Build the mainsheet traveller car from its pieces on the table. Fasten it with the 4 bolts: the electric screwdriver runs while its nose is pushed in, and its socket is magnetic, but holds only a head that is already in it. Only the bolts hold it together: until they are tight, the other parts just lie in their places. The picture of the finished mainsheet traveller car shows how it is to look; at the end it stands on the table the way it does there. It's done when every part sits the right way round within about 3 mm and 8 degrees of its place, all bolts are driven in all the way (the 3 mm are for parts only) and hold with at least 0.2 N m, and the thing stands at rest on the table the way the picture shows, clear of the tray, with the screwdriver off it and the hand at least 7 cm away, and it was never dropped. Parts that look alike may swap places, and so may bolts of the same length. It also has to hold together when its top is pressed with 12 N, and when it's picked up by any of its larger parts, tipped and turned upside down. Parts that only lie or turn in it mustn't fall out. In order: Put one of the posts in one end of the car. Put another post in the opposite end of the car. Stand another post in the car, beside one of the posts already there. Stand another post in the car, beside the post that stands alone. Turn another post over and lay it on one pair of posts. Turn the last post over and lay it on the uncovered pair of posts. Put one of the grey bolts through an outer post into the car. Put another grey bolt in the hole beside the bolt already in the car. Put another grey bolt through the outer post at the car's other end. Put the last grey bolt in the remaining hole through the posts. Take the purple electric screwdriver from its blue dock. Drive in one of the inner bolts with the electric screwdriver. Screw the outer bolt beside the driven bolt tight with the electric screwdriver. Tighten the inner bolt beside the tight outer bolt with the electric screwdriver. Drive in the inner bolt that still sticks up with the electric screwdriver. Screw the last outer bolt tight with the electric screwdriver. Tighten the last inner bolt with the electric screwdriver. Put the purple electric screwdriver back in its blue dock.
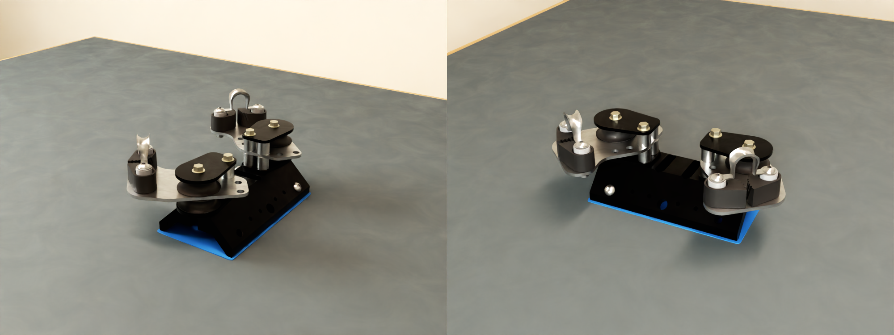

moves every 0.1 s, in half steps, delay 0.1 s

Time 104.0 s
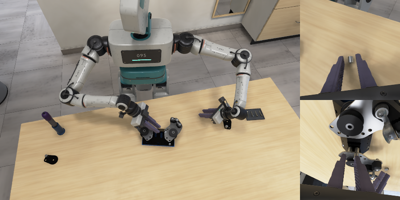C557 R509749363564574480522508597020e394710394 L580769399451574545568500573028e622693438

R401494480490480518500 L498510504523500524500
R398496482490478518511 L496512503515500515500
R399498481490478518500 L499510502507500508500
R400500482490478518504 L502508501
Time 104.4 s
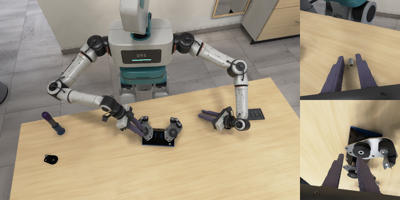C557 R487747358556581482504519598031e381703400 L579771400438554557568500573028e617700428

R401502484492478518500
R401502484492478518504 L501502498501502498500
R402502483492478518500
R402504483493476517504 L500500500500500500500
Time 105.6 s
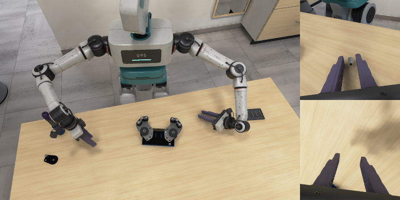C557 R420749347531595491446525580050e363693418 L579772400438553558568500573028e616701427

R400510482498476517500
R400512483498474517500
R400514482498474515500
R400516482498474515500
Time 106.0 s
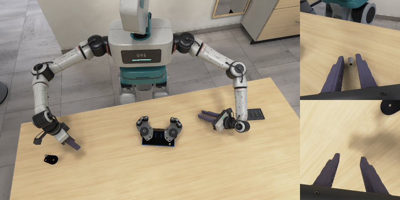C557 R398751342521598494429520567050e362692419 L579772400438553558568500573028e616701427

R405516482498474515500
R405516482500474516500
R400520482500474516500
R402524483501476514500
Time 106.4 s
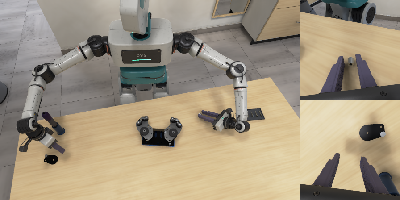C557 R376754338512599497415512552050e364692415 L579772400438553558568500573028e616701427

R411526483501476514500
R426530485502478513500
R447534489501484510500e520496477
R466530491498492508500e510488485
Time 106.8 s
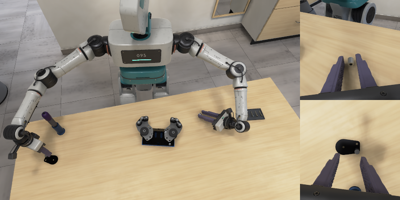C557 R356760335503600500407503535050e370692409 L579772400438553558568500573028e616701427

R485520494497496505500
R496512498e501492498
R498508499 Le502504501
Re498498499
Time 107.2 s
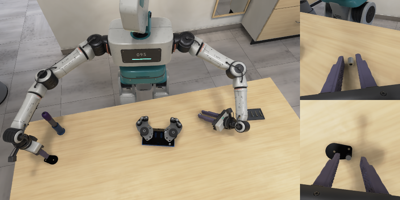C557 R352765334500600500405500531050e371691407 L579772400438553558568500573028e616700426

hold
hold
hold
hold
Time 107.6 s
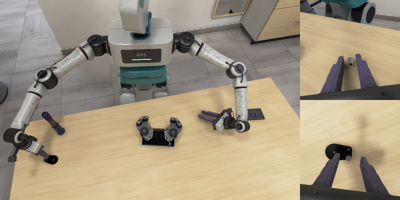C557 R352765334500600500405500531050e371690407 L579772400438553558568500573028e616701427

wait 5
L500500500500500500503
hold
L499502502
L499506502
L499508502500500500503
L499508502500500500495
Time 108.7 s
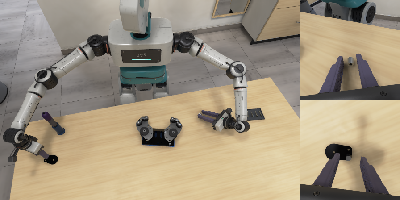C557 R352765334500600499405500531050e371690407 L579773400438553558568500573031e616701427

L501508503
L502508501
L500500500500500500505
hold
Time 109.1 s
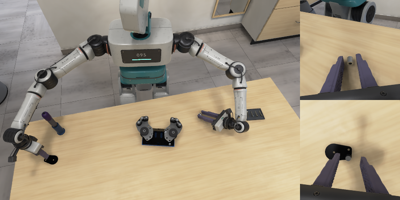C557 R352765334500600499405500531050e371690407 L579774401438553558568500573027e615701426

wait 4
L500500500500500500474
hold
hold
hold
